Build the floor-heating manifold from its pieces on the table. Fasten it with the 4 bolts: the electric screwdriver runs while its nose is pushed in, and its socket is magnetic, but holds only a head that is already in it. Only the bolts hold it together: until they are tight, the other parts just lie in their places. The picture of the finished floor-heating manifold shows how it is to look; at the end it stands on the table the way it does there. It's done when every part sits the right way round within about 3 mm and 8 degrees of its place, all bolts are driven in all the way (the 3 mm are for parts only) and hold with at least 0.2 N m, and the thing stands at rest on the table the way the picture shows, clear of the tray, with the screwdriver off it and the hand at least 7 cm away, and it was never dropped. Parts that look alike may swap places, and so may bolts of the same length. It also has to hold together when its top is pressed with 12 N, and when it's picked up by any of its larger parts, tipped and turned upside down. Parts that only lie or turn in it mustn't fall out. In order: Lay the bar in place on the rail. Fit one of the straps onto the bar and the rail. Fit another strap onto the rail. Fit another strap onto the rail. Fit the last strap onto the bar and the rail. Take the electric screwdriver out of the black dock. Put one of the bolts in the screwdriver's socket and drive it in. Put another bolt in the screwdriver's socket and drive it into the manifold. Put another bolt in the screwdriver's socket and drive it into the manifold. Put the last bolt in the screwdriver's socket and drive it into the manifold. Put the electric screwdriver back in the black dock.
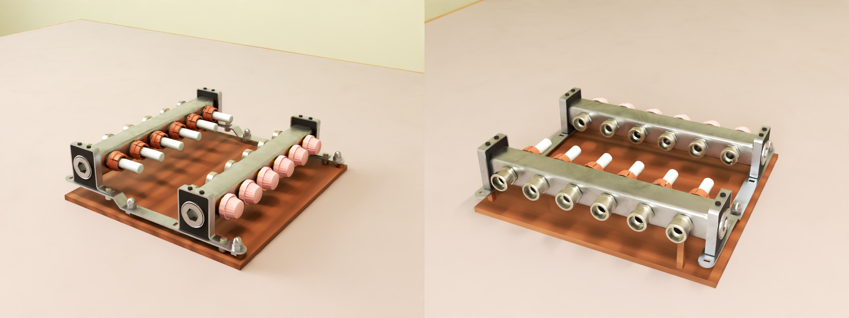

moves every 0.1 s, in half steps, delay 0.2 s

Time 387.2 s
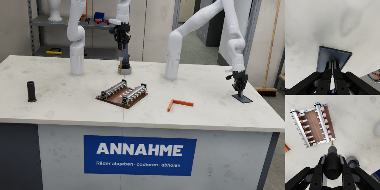C525 R475637705500600500427500569031e412528742 L668698693520595475579500561002e637558754

R520496480497488494500 L500478500
R529494467494482492500 L499464501
R539492457493476487500 L486460500501496501500
R543492453490472485500 L470466496504492504500
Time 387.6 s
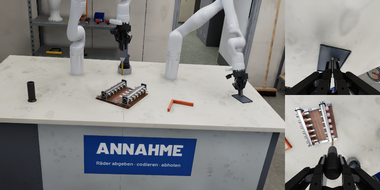C525 R478637701503600498423504564031e412528741 L668695693520595475579500561002e636557756

R546492450490470482500 L445476488509488508500
R548492451493468482500 L422488485511486511500
R546492447493470482500 L405496483513482513500
R547490449493470482500 L402496486513480513500
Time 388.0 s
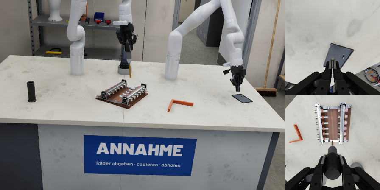C525 R487636692515599494413516546031e414529739 L660689692517596480575501566002e631552757

R545492451496470482500 L401494484513480515500
R545492454497472483500 L399496488513480515500
R543494456498472482500 L399496486513480515500
R543494456497472480500 L399498483512480517500
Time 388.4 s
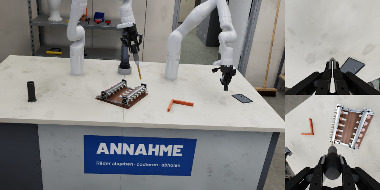C525 R497635681528596496407528525031e416530733 L639688689510599491564500577002e623547746

R539500460497476483500 L399498483510480518500
R532504470498480487500 L398498481510480518500
R524508481500486492500 L397496480509480517500
R513508490 L398494481509480517500
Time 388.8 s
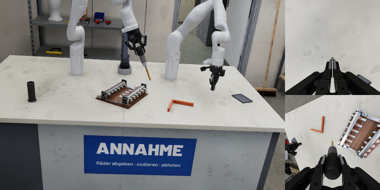C525 R506634672540592500408540507031e419533724 L618687686500600500552500585002e619546737

R507506499 L398494484507480518500
L399494483507480521500
L399496483507480521500
R499498501501500499500 L401496481506480520500
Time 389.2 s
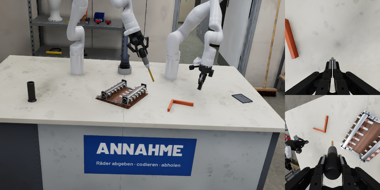C525 R508636671542591502409542503031e420535719 L597686683488599505539500592002e616547729

L397496480504480518500
L395494481503480520500
L397492483503480520500
L398492481502480521500
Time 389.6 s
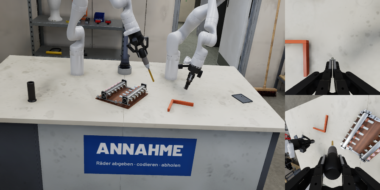C525 R508636671542591503409542503031e420535719 L575685679474596507524500597002e615549723

L398492481502480521500
L401492481502480521500
L405492483500480520500
L411494483499480518500
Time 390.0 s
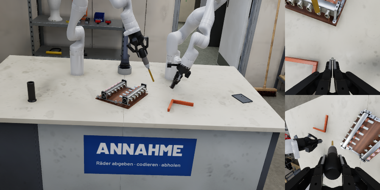C525 R508636671542591503409542503031e420535719 L553683676460592504510500599002e614551716

L428496485499484516500
L452496489499490510500
L473498496499494507500
hold
